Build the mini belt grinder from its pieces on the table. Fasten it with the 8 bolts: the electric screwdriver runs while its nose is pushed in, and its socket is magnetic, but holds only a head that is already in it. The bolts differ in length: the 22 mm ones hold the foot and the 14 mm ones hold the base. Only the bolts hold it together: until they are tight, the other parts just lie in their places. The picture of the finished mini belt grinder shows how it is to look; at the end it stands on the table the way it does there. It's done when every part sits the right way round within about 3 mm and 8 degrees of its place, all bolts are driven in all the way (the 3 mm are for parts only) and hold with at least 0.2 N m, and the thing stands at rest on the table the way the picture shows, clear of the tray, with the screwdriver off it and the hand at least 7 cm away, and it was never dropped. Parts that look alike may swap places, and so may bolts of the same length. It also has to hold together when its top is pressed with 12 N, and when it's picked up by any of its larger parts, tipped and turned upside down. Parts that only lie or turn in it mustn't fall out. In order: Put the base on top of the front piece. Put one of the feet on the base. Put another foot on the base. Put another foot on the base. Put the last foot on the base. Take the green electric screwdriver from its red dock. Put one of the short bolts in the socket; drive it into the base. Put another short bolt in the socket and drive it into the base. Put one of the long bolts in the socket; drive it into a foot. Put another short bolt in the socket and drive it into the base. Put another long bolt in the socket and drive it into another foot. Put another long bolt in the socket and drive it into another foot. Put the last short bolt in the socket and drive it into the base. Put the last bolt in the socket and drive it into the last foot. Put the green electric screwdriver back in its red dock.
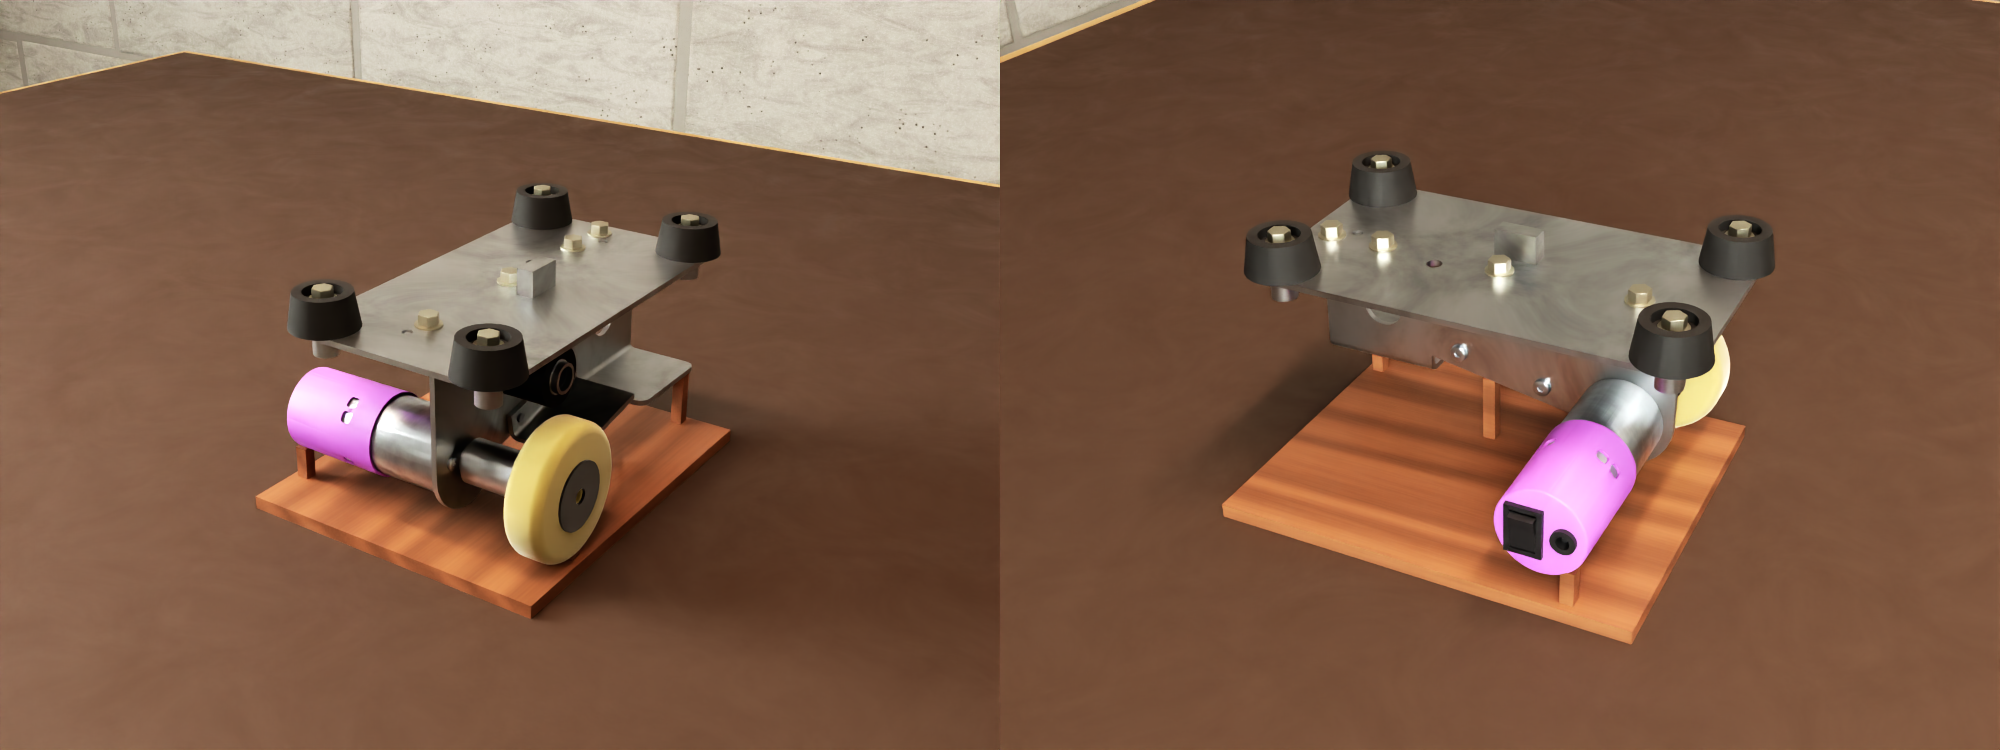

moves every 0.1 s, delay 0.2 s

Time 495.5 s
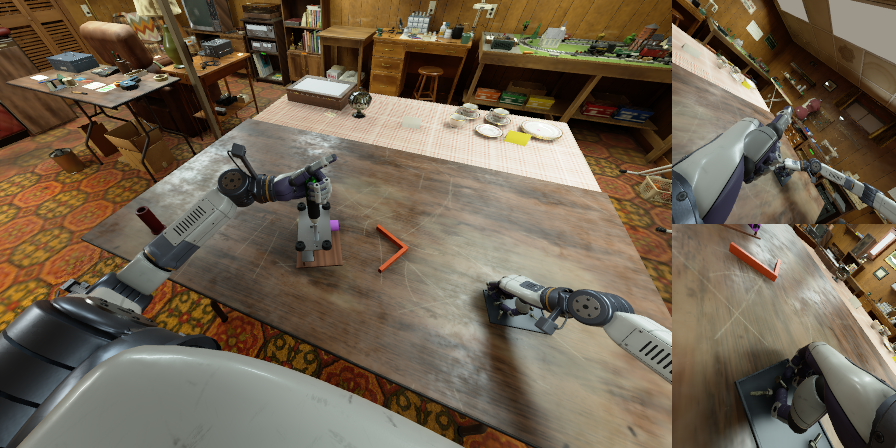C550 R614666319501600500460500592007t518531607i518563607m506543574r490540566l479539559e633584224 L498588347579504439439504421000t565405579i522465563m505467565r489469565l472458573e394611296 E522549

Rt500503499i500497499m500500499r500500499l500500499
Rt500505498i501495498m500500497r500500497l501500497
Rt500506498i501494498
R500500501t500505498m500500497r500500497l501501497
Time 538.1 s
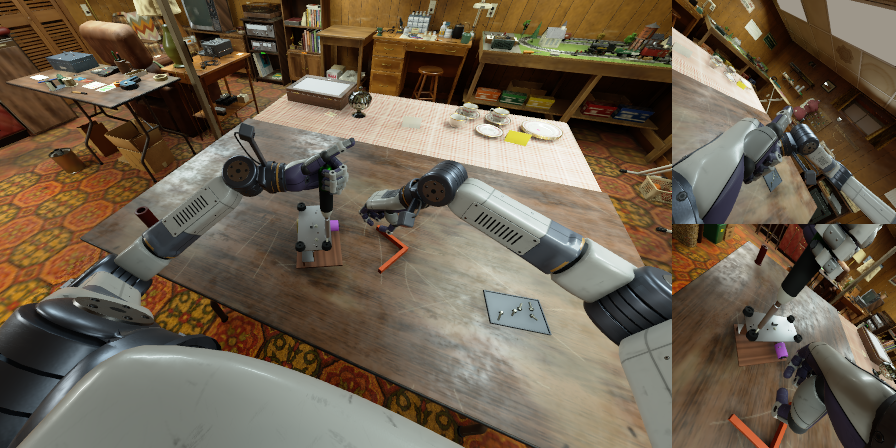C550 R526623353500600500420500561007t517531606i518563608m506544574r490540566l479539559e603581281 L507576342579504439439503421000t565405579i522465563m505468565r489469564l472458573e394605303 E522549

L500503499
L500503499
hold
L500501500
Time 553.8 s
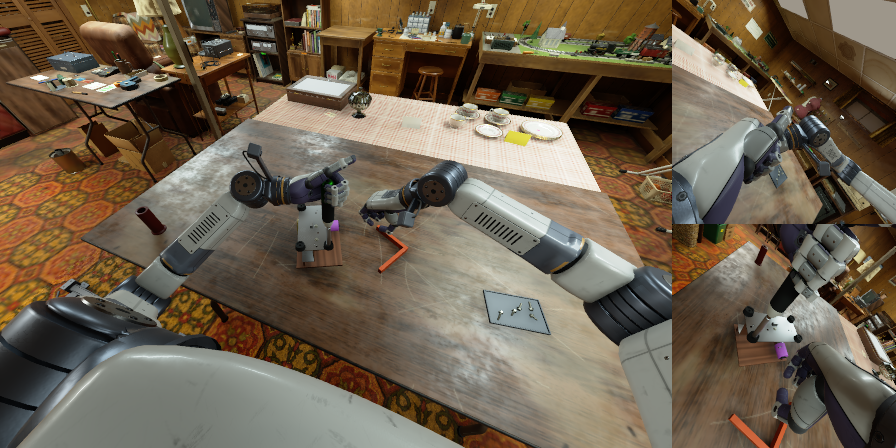C550 R526623353500600500420500561007t517531606i518563608m506544574r490540566l479539559e603581281 L508585341579505439439503421000t565405579i522465563m505468565r489469564l472458573e401616297 E522549

R504501499500502500500
R511502496500505500500
R521503492500509500500
R529504489500513500500
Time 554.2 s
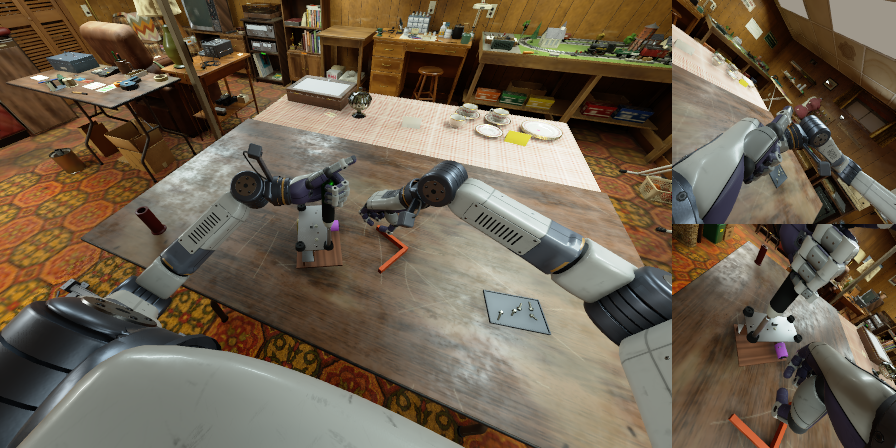C550 R526623353500600500421500561007t517531606i518563608m506544574r490540566l479539559e604582281 L508586341579505439439503421000t565405579i522465563m505468565r489469564l472458573e401616297 E522549

R536506486500515500500 L501504500
R540507484500517500500
R542507482499518500500
R544507482499519500500
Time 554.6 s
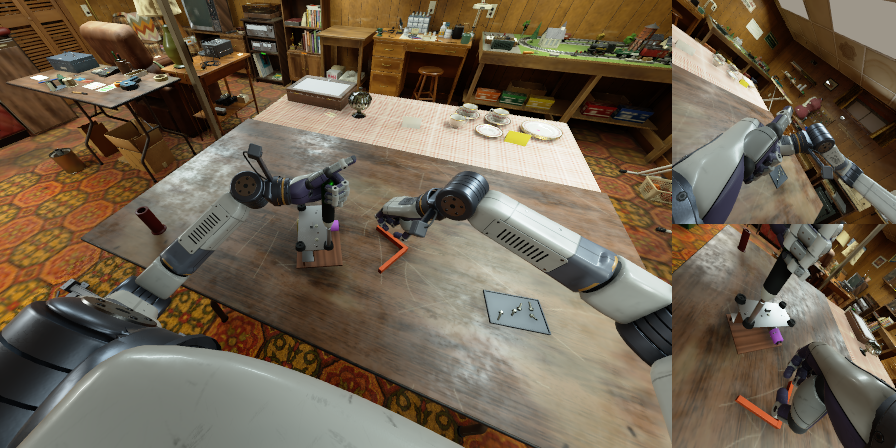C550 R537625348500600501432500574007t517531606i518563608m506544574r490540566l479539559e612583272 L508586341579505440439503421000t565405579i522465563m505468565r489469564l472458573e401616297 E522549

R544507482500519500500
R543507482500519500500e521497464
R542506482499519500500
R543506482499519500500
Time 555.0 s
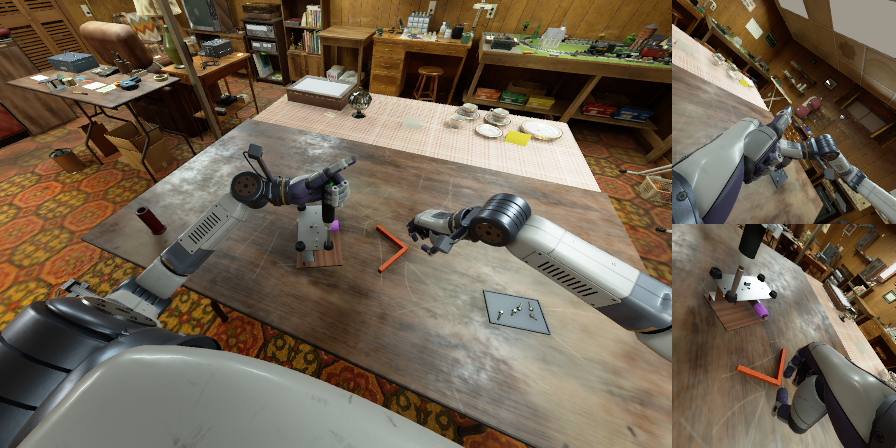C550 R555628340500600501454499589007t517531606i518563608m506544574r490540566l479539559e623584258 L508586341579506439439503421000t565405579i522465563m505468565r489469564l472458573e401616297 E522549

R544508481500519499500
R543510480500519499500 L500504501
R541513481499519500500
R540516483499519500500
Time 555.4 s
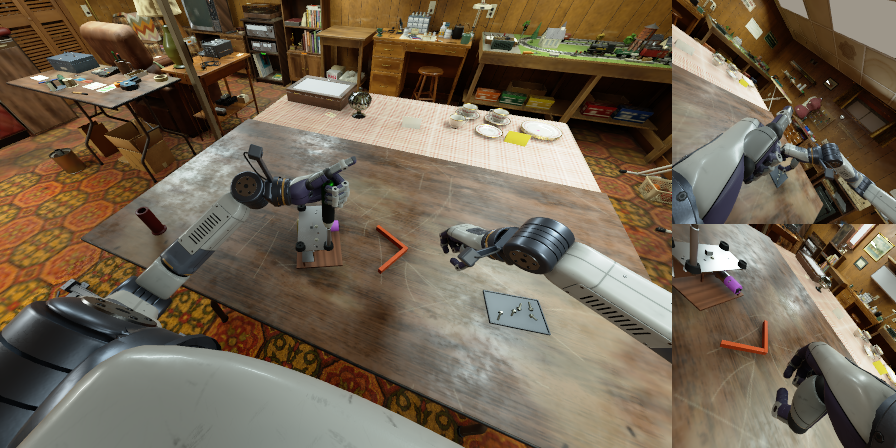C550 R573630333500600501480499598007t517531606i518563608m506544574r490540566l479539559e630583243 L508586341579506439439503421000t565405579i522465563m505468565r489469564l472458573e401616297 E522549

R540519484500518500500
R541521483500518500500e506496472
R542520483500517499500
R542521484500518499500
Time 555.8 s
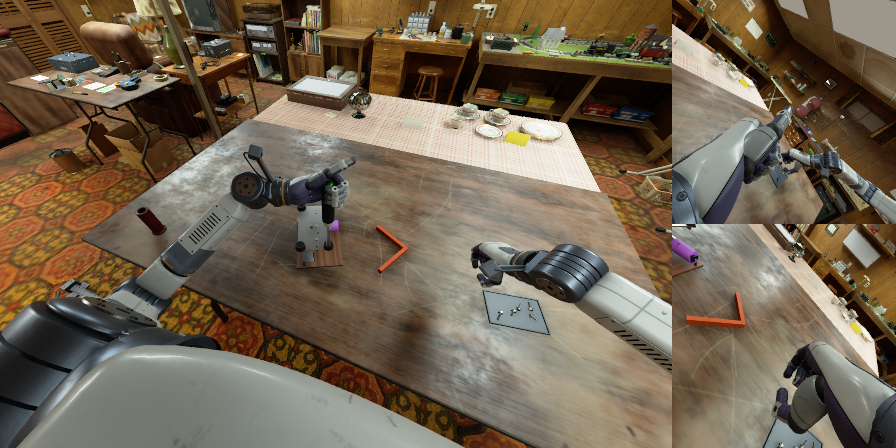C550 R590637325500600500507500600007t517531606i518563608m506544574r490540566l479539559e633582229 L508586341579506439439503421000t565405579i522465563m505468565r489469564l472458573e401616297 E522549

R540521485500518500500
R539522485499518500500
R539521485500517500500
R538520485500517500500
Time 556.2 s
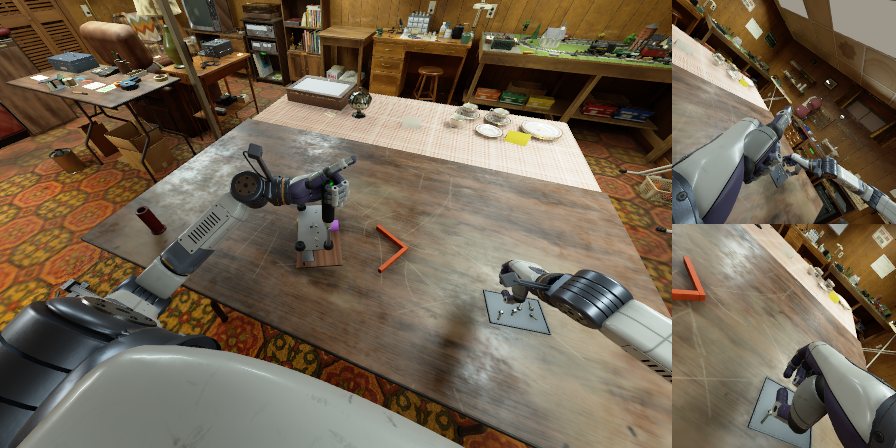C550 R607644318500600500532500595007t517531606i518563608m506544574r490540566l479539559e634581220 L508586341579506439439503421000t565405579i522465563m505468565r489469564l472458573e401616297 E522549

R536518486500516500500
R533517487499514499500
R528515489500512499500
R522513492500511500500e500499497
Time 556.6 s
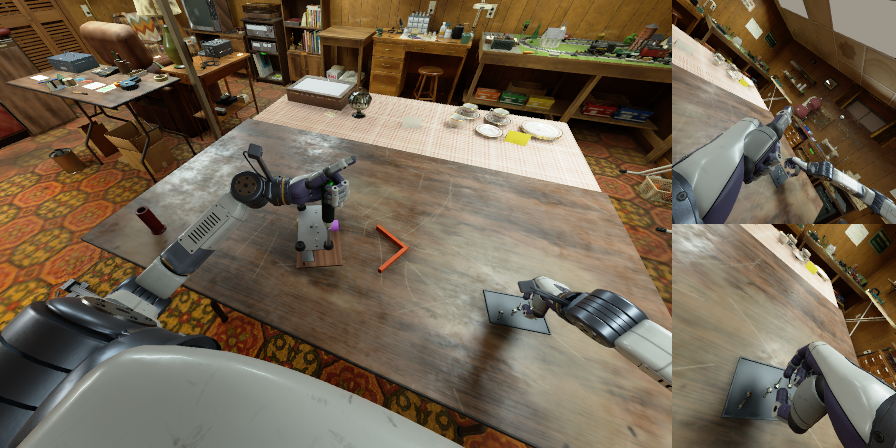C550 R623653311499600500553500585007t517531606i518563608m506544574r490540566l479539559e634580214 L508586341579506439439503421000t565405579i522465563m505468565r489469564l472458573e401616297 E522549

R519511493500509500500
R515508494500507500500
R510506495
R505503498500502499500
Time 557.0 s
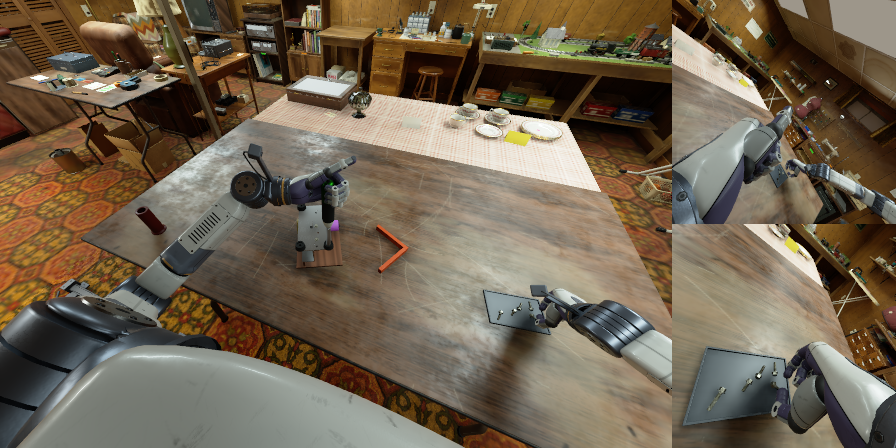C550 R633658307500600500566500575007t517531606i518563608m506544574r490540566l479539559e634580212 L508586341579506439439503421000t565405579i522465563m505468565r489469564l472458573e401616297 E522549

hold
hold
hold
hold
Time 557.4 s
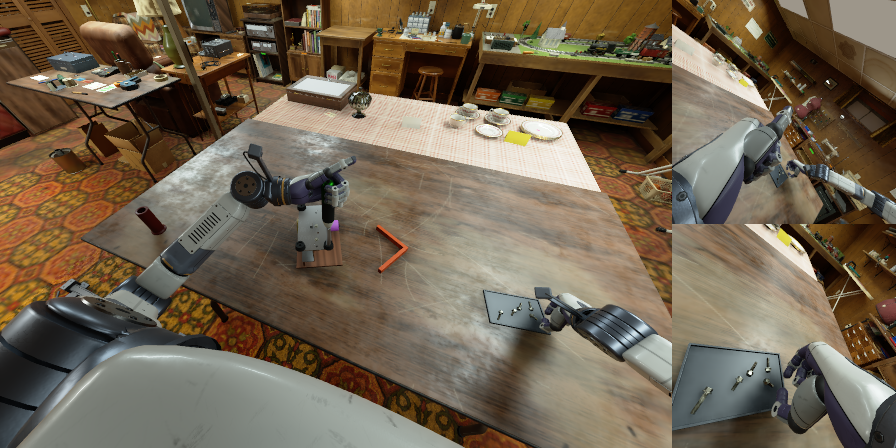C550 R636660306500600501569499572007t517531606i518563608m506544574r490540566l479539559e634581211 L508586341579506439439503421000t565405579i522465563m505468565r489469564l472458573e401616297 E522549

hold
hold
hold
hold
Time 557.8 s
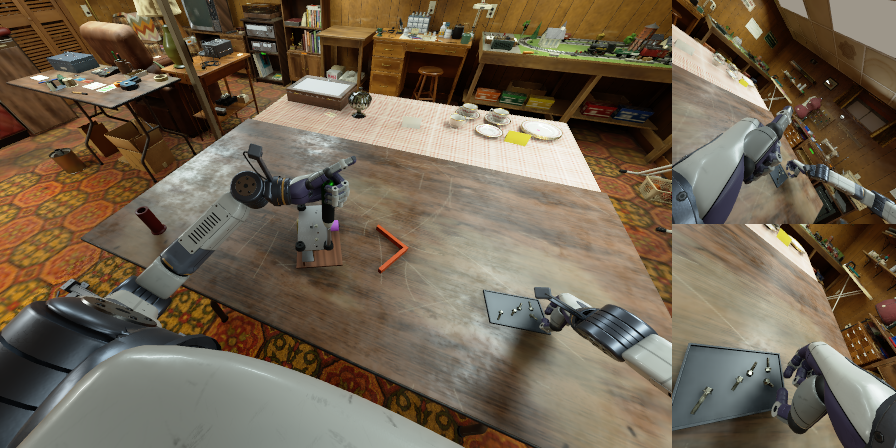C550 R636660306500600500569499572007t517531606i518563608m506544574r490540566l479539559e634581211 L508586341579506439439503421000t565405579i522465563m505468565r489469564l472458573e401616297 E522549

hold
hold
hold
hold
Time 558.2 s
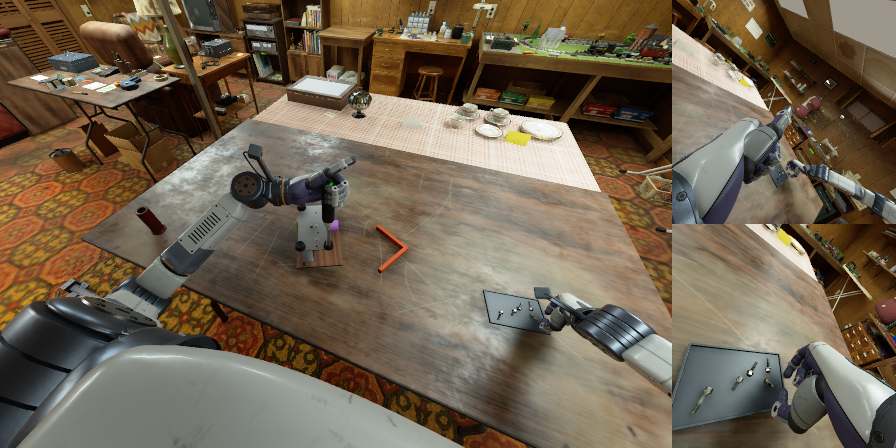C550 R636660306500600500569499572007t517531606i518563608m506544574r490540566l479539559e634581211 L508586341579506439439503421000t565405579i522465563m505468565r489469564l472458573e401616297 E522549

hold
R498504502499499501500
R497508504499498501500
R497510505
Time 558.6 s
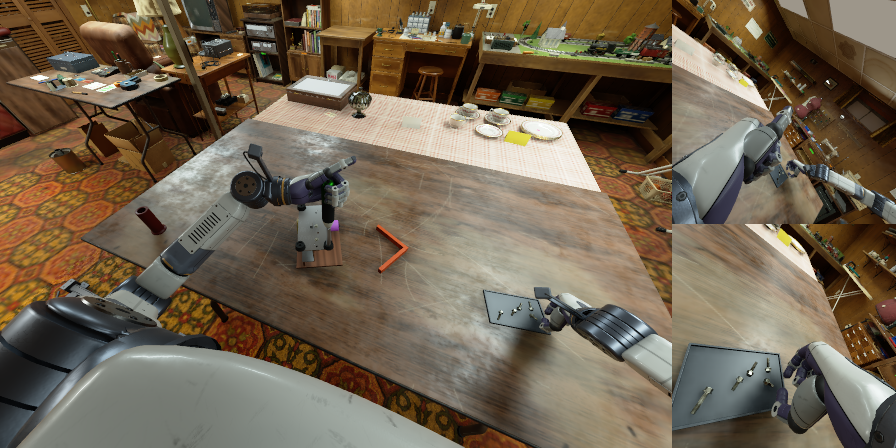C550 R636660306500600500569499572007t517531606i518563608m506544574r490540566l479539559e634581211 L508586341579506439439503421000t565405579i522465563m505468565r489469564l472458573e401616297 E522549

R497509504
R498508503
R500507501
R500506501
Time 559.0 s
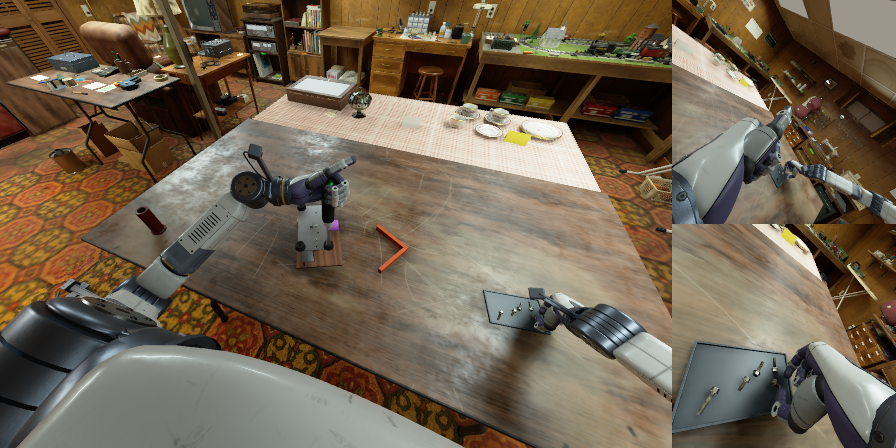C550 R634663307499600500568501574007t517531606i518563608m506544574r490540566l479539559e633583213 L508586341579506439439503421000t565405579i522465563m505468565r489469564l472458573e401616297 E522549

R500505501
R500504501
R500504501
R500504501
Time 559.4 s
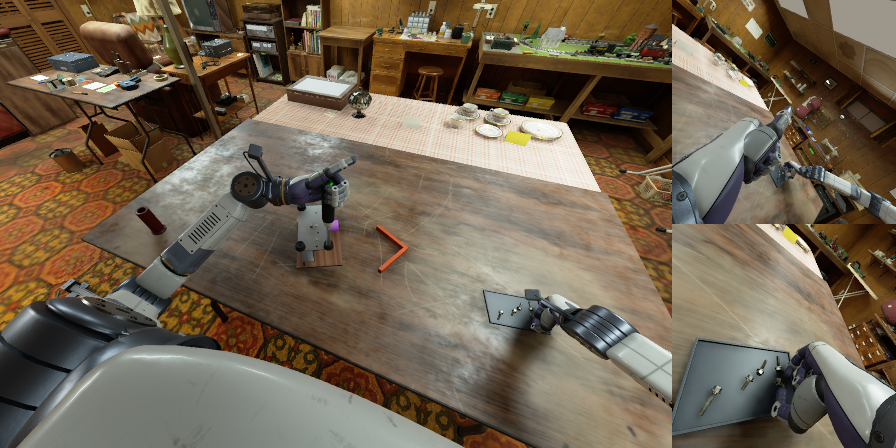C550 R634665307499600500568501574007t517531606i518563608m506544574r490540566l479539559e633584214 L508586341579506439439503421000t565405579i522465563m505468565r489469564l472458573e401616297 E522549

hold
hold
Rt500502501i500497501
Rt500502500i500498500m500500499r500500499
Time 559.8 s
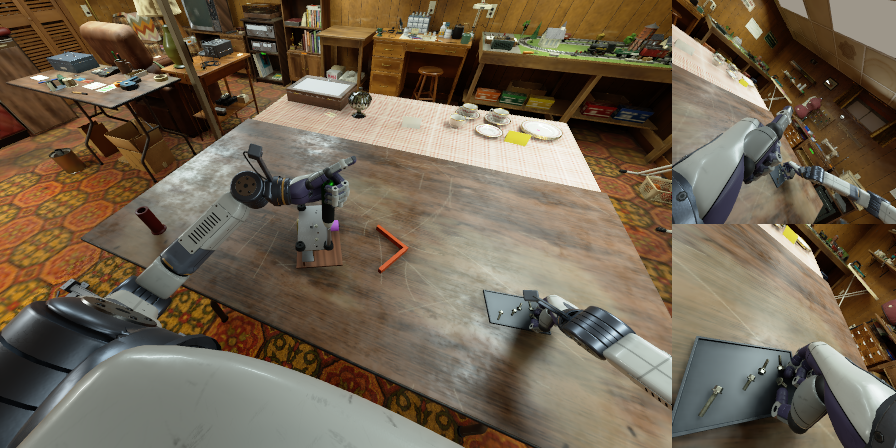C550 R634667308499600500568501574007t517531606i518563607m506544574r490540566l479539559e633585214 L508586341579506439439503421000t565405579i522465563m505468565r489469564l472458573e401616297 E522549

Rt501504499i501496499m500500497r500500498l500500498
R500501500t501506497i501495497r500500497
Rm500500497r500500497l501500497
Rt500504499i500497499m500500497r500500497
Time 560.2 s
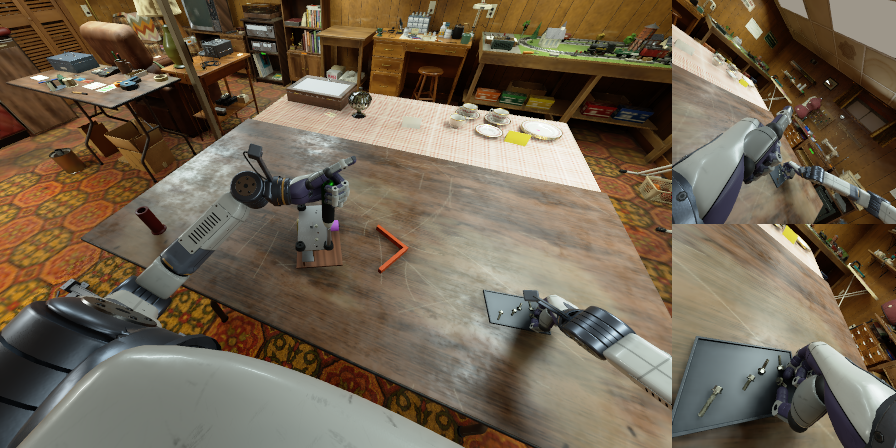C550 R634667308500600500568501574004t518533606i518561607m506544573r490540565l479539559e633585214 L508586341579506439439503421000t565405579i522465563m505468565r489469564l472458573e401616297 E522549

Rm500500497r500500497l501501497
Ri500499500m500500497r500500497
Rt500502500i500498500m500500497r500500497l500500498
Rt500503499i500497500m500500497r500501497l500500498
